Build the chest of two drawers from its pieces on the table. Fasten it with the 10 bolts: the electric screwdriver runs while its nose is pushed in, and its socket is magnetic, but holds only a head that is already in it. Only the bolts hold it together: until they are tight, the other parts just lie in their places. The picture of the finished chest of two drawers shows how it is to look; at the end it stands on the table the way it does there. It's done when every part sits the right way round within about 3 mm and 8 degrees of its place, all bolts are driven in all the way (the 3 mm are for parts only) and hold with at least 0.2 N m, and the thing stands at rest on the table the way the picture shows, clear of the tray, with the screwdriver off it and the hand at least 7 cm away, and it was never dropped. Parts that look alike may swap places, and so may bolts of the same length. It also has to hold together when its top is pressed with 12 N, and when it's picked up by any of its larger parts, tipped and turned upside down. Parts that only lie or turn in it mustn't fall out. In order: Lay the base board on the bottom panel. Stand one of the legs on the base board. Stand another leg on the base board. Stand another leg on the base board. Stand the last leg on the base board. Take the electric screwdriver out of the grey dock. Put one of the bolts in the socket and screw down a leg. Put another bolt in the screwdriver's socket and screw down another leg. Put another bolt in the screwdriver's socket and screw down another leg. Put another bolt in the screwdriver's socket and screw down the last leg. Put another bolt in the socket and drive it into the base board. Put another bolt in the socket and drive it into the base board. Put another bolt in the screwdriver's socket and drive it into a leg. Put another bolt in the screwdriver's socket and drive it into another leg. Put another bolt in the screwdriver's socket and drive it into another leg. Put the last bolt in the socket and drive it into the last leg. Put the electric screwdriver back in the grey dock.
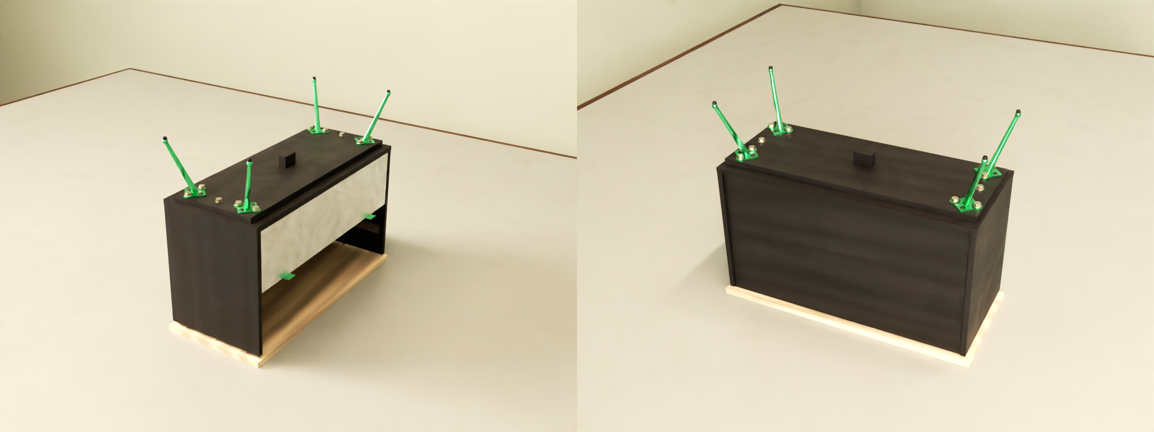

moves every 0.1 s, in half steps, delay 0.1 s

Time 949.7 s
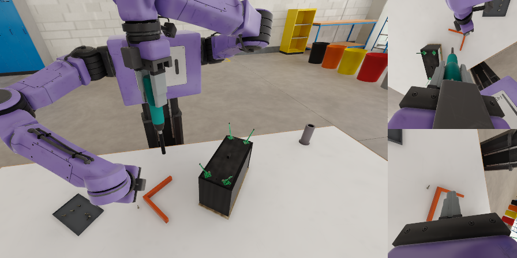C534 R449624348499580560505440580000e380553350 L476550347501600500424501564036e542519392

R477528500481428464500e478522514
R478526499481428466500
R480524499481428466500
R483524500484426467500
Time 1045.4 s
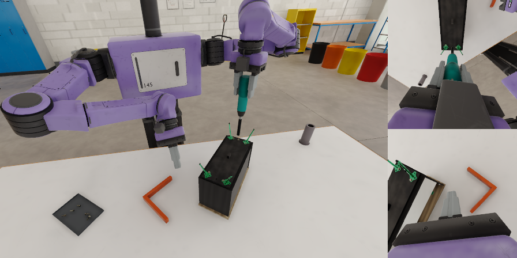C534 R479616356517584449401514492000e399554346 L539565387500600499423501563037e592535446

R352538462536576493500e364502536
R355538463535578492500
R357538464535578490500
R360538465533578486500e366494572
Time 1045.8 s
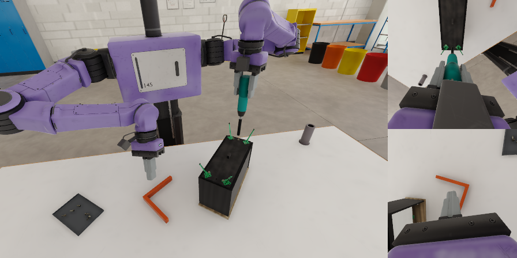C534 R457622350502593462407516534000e379554351 L539565387501600499423501563037e592535446

R362536465533576484500
R362536465532576482514
R364536466532574482507
R367534467531574480507e405484596
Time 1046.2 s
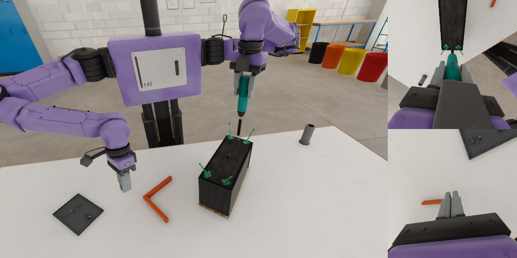C534 R433629344499598482435513575012e354552366 L539565387501600499423501563037e592535446

R372532470530574478500
R377532470528574477508
R385532471526570478500
R404536475523558481500
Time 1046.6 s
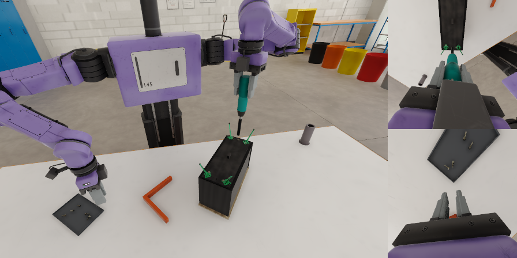C534 R416633340505600496466506594021e345550377 L539565387501600499423501563037e592535446

R434546483514540486500
R462546490508522493500
R484534497
R493518498500502500504
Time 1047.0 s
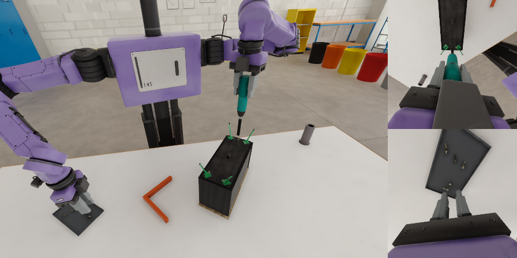C534 R406640337512599502487499599021e340549384 L539565387501600499423501563037e592535446

R498506501500500500500
R498502501500500500497
hold
hold
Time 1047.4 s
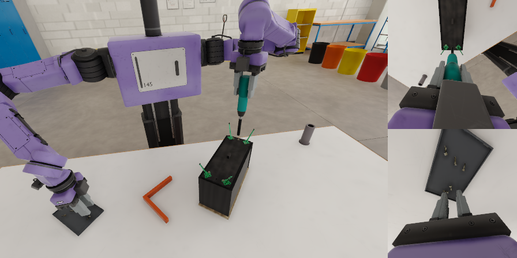C534 R405641337513599502488499599022e341549384 L539565387501600499423501563037e592535446

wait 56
R496502499499500503493
R482510498498504511500
R471520496498506518497
R464528496499506520500
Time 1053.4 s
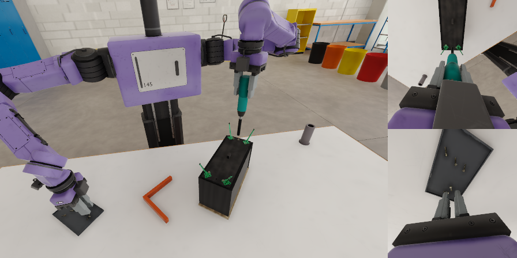C534 R404642337511599502488499599015e341549383 L539565387501600499423501563037e592535446

R468530494498504518500
R480526497
R489522500
hold
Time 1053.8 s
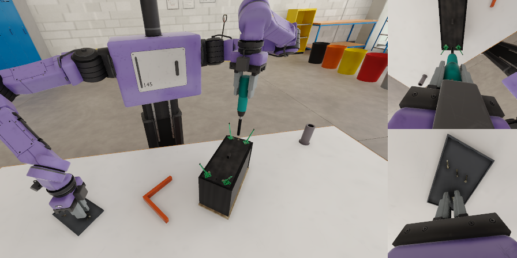C534 R399646336502600501491499600012e342550382 L539565387501600499423501563037e592535446

hold
R500502500
R500500500500500500487
hold
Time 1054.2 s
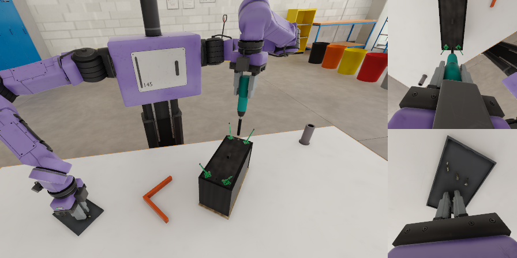C534 R399648336500600501491499600012e342550381 L539565387501600499423501563037e592535446

hold
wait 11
R500492500
R498484501
R490482497
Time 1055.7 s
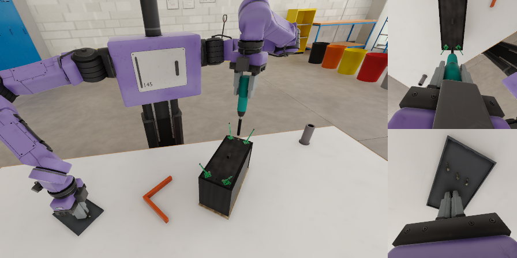C534 R399647336500600501491499600006e342550381 L539565387501600499423501563037e592535446

R483484493
R473490491
R468496488
R471502489
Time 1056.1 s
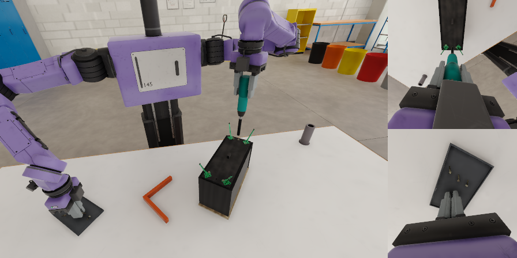C534 R396645335501600501491499600006e341549383 L539565387501600499423501563037e592535446

R476508492
R485512495
R492516496
hold
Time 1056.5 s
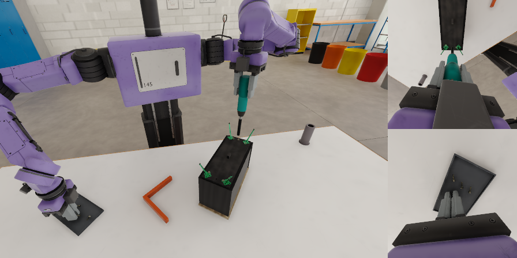C534 R393647334501600501491499600006e341549384 L539565387501600499423501563037e592535446

R500508500500500500514
R500502500500500500508
R501498502500500500496
R507484502499500498500
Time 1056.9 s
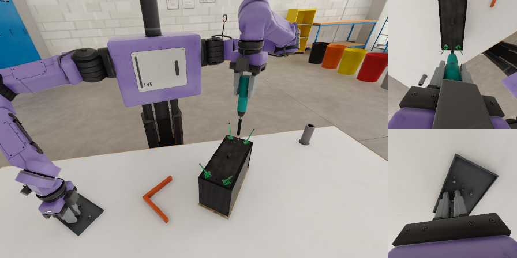C534 R393648334501600501491499600014e341549383 L539565387501600499423501563037e592535446

R518472504501500496505
R532464506501500491500
R540466505502500487500
R534476505
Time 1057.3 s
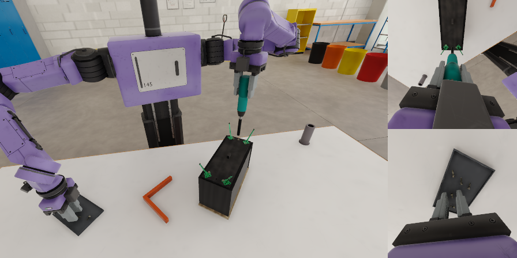C534 R396644334503600501491499600022e340549384 L539565387501600499423501563037e592535446

hold
hold
hold
hold
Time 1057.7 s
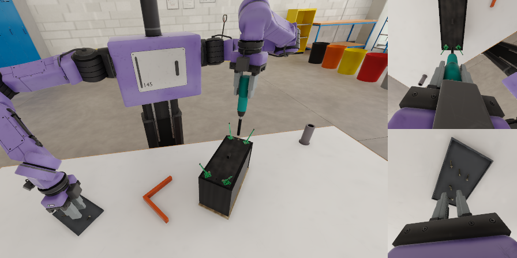C534 R399641335507600501491499600022e340548384 L539565387501600499423501563037e592535446

hold
hold
R500500500
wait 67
R500500500500500500490
R500510500
R499520498500498500500
R499530498
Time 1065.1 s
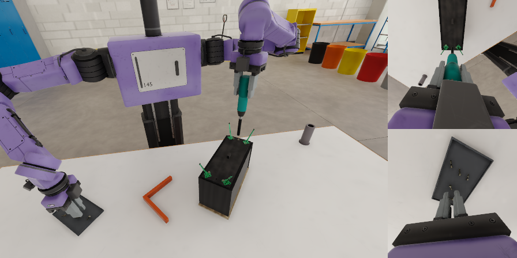C534 R399642334507600501491499600012e340548384 L539565387501600499423501563037e592535446

R499530498
R499528498499498498500
R499522498499498498503
R500514500
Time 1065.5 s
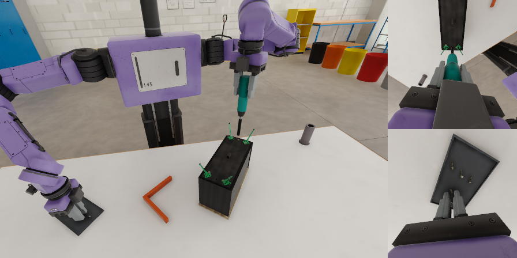C534 R399646334507600502490499600012e341550382 L539565387501600499423501563037e592535446

R503508501500500500496
R501504502
hold
hold
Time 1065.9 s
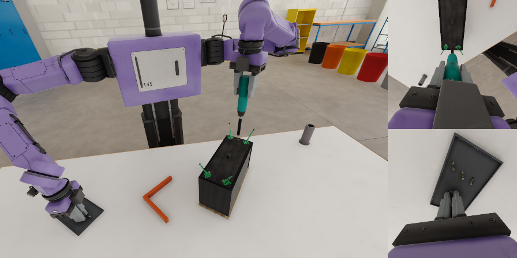C534 R399648334507600501490499599008e342550382 L539565387501600499423501563037e592535446

R501504502500500500492
hold
hold
hold
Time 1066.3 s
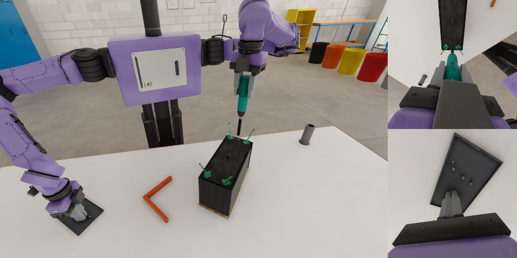C534 R399648334507600501490500599002e342550381 L539565387501600499423501563037e592535446

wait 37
R500502500
R501486502 L495482498
R501464502 L490462495498498501500
R515446505510510505500 L467452478497494499500
R531438510521526512500e515504476 L439456460497490499500e475464424
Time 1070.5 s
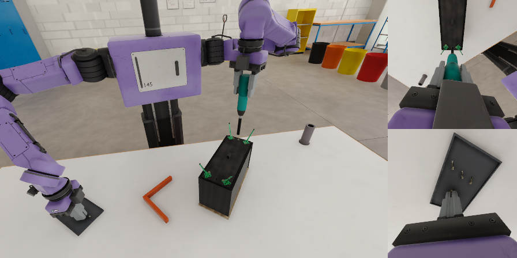C534 R399646334507600501490499599002e341549382 L539563387500600499422501563037e592534445

R553442517533540520500 L411462441500486500500
R566446519541550526500 L396466429500484500500
R575450520547556530500 L389466423500482500500e435452383
R577448519549558531500 L390466425498482501500
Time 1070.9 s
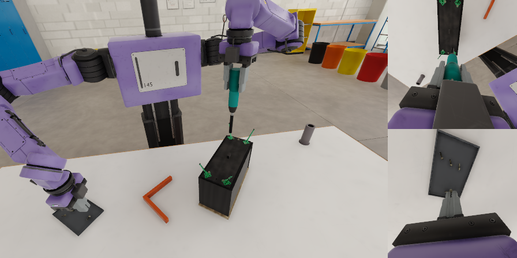C534 R406637336501599514508486599002e345550377 L528557379501600499419501558037e587527432

R580446522549558531500 L388468425498482501500
R583444523549558531500 L386468426498482501500e410460403
R587444522547558530500 L386468424498482501500
R588446519547558530500 L386468424498482501500
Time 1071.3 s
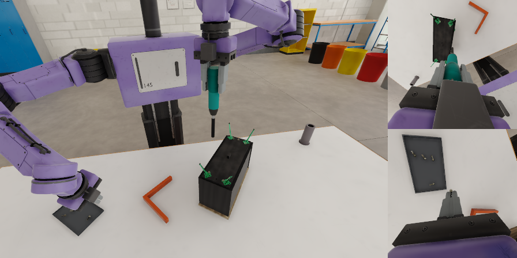C534 R418629340494591541541465584002e358550363 L510552367501600499413502550037e574520415

R587446518547560530500 L386466424498482501500e391464427
R587446518549560529500 L386464424498482501500
R589446517549560529500 L390468429498482501500
R590446514549558529500e572496470 L395472434498482501500e383478453
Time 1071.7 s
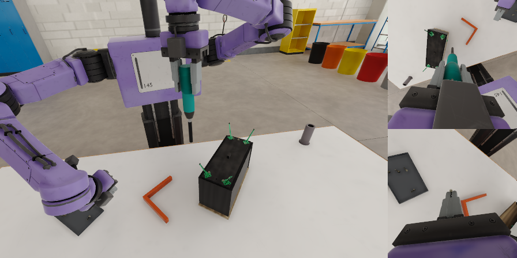C534 R432620342497576565570456556002e371548354 L492547356502600500409502541037e557513403

R589446512549558529500 L415490448498486501500
R589448512549560529500 L440508462
R592446514547560530500 L467516478
R594444513547560530500 L486512490499498503500
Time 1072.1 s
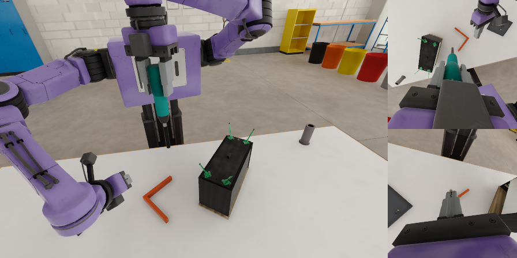C534 R446612344509557582589459518002e382547349 L478544346502600500406502534037e541511396

R596442512547560530500e525504493
R596442512549560529500
R589446511548558527500
R584450510546554526500
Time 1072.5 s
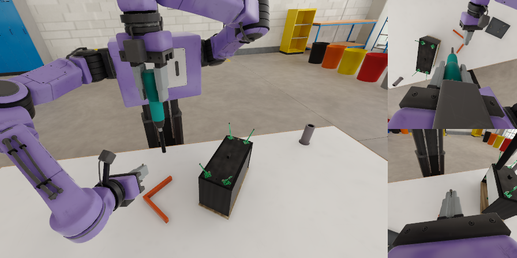C534 R461603346529538588595475480002e387547348 L476546345501600499406501533037e540512395

R570456507538548523500
R559464504530538519500 L501498502
R539476503519526512500
hold
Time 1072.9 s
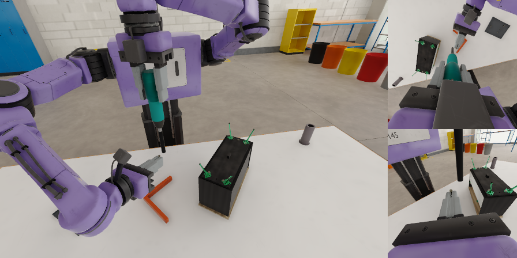C534 R473596347548524584587495452002e387546348 L476546345501600499406501533037e540512395

hold
hold
R501498502500502500500
hold
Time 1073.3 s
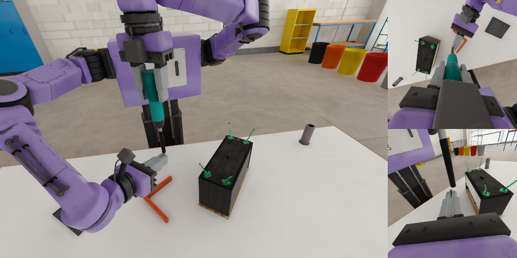C534 R476594347552522582584500446002e387546348 L476546345501600499406501533037e540512395

hold
R498500501
hold
hold
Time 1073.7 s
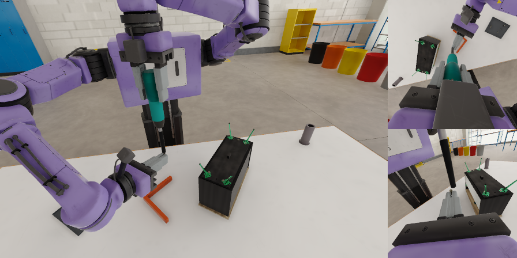C534 R476594347553522582584500446002e386546348 L476546345501600499406501533037e540512395

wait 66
L496502508
L495508515500502500500
L493514517500504500500
L495518515
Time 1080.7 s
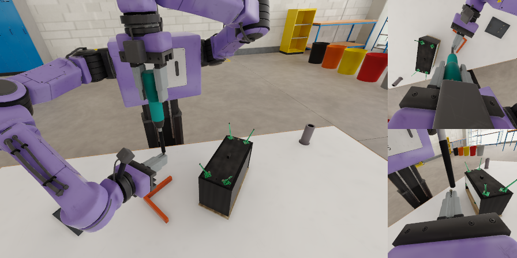C534 R476594347553522582584500446002e386546348 L476547346501600499406501533037e540512395

L496514508
hold
R501498502 L499502503
hold
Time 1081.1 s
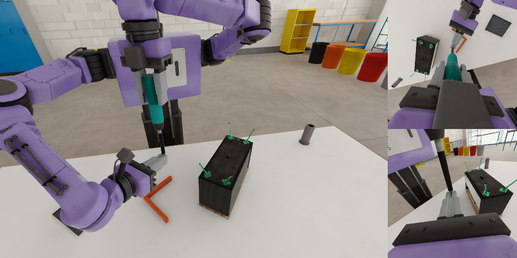C534 R476594347553522582584500446002e386546348 L475549347501600499406501535037e541513395

L499500503500496500500
R499498498 L501500502500492500500
R501498497 L501500502500486500500
R502498499502500499500 L501500502500484500500
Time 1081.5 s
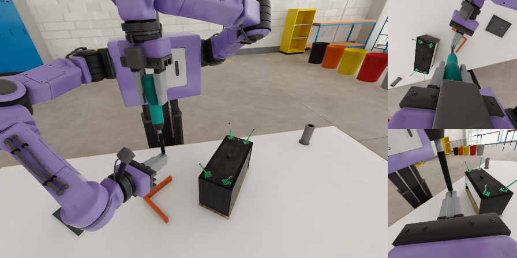C534 R476594347553522582584500446002e386546348 L475549348501600499405501532037e541513395

R501498502 L501500502500492500500e500504500
L499498503500504500500
R500498500 L499498503500516500500
L499498503500522500500
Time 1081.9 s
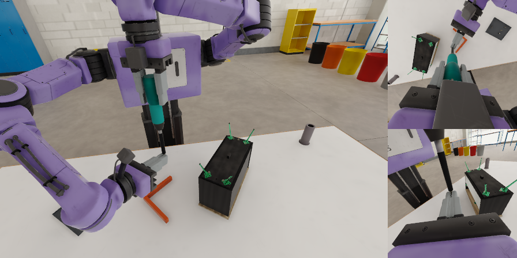C534 R476594347553522582584500446002e386546348 L475550348501600499404502529037e541513395

R500498500 L500500500500524500500
L500500500501522502500
R499500503 L500498500501510502500
L500498500501496502500
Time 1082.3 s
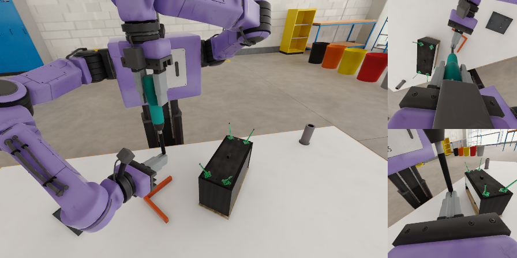C534 R476594347553521582584500446002e386546348 L475550348501600499409502541037e541514395

R501500502 L498498501500490500500
hold
hold
L501498502
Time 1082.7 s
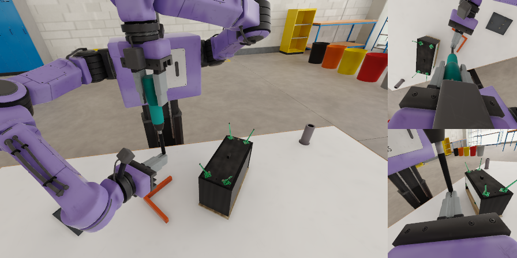C534 R476594347553521582584500446002e386546348 L475550348502600499407502537037e541513395

hold
L501498502499500503500
hold
hold
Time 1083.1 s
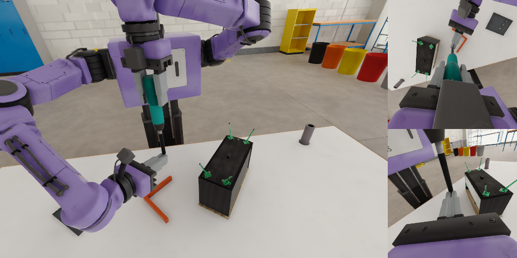C534 R476594347553521582584500446002e386546348 L475550348501600499407502537037e541513395

hold
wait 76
R500500500500500500514
R500500500500500500510
hold
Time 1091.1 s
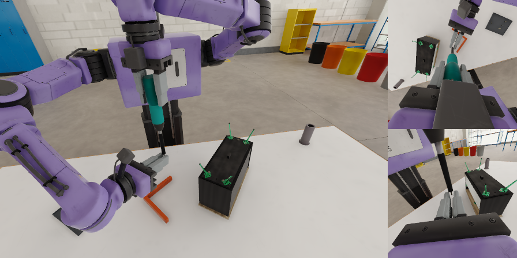C534 R476594347553521582584500446015e386546348 L475550348501600499407501537037e541513395

hold
R497498497
R487494481
R475492471497496499500 L506496500
R462494488485484493500 L524492496e513504502
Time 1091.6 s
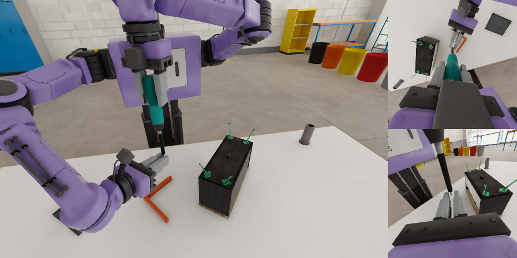C534 R475594346553521582584500446012e386546348 L475550348501600499407501537037e542514395

R456502520472468487500 L550488491
R453510553459454481500e482482504 L581486484
R456516573454444478500 L608488480
R458518579451440475500 L625492476
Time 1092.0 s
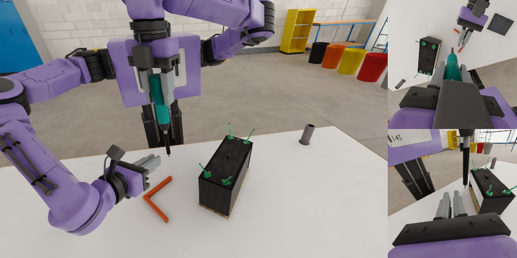C534 R469594347544528585590490457012e385544348 L481549346501600499407501537037e545514396

R459518576453436475500 L633496473e568518524
R459520568454434474500e489482504 L632510472501500497500
R460520561456432473500 L620528474
R465522551458432473500 L589558483
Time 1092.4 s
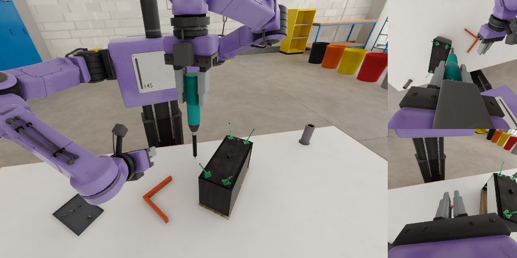C534 R462597359520546586595470493012e382541349 L501548342501600499407501537037e556517400

R469522543459430474500 L554578491e543558508
R474520535461430476500e511492496 L525582499
R478520527464428477500 L507570502
R483520519468428475500 L501546502
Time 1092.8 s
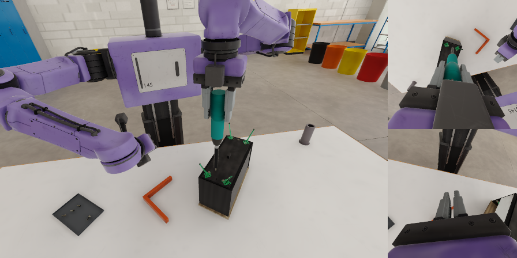C534 R457600367498564577585461536012e383539349 L512559340501600499407502537037e564525402

R490520512468426477500
R496518506471424479500e531498493
R504516501472424480500
R511514496472424480500
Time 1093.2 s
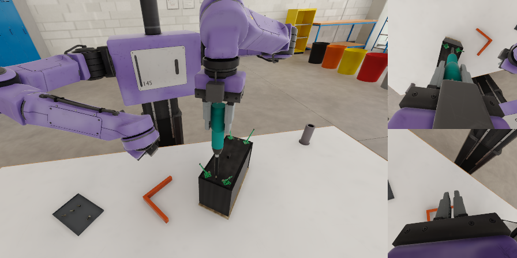C534 R455604369479578560558461571012e386538348 L512565340501600499407502537037e565529402

R516512492472424482500e544502493
R523514487475422484500
R530512483476422485500
R537510480477420489500e557508492
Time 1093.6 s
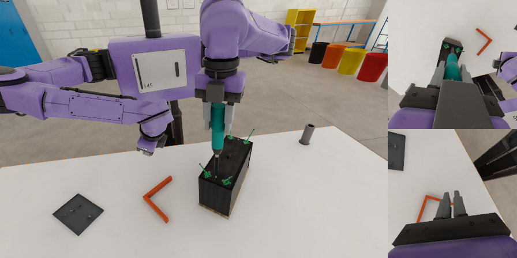C534 R457607368467588533514470594012e395539346 L512565340501600499407502537037e565530402

R545508477475420490500
R551506475476420492500
R559504475474422492500e563514498
R567500474475422494500
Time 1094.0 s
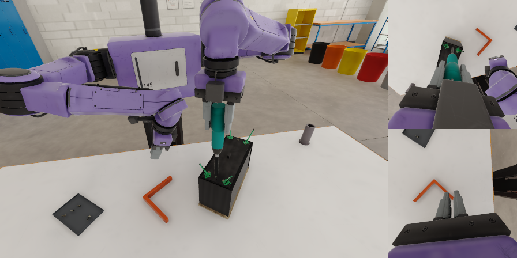C534 R462608364463592509476481595012e402539346 L512565340501600499407502537037e565529402

R575498473475422496500e567522503
R583496472474420499500
R590494474473420501503
R597492476471420502500e571532513
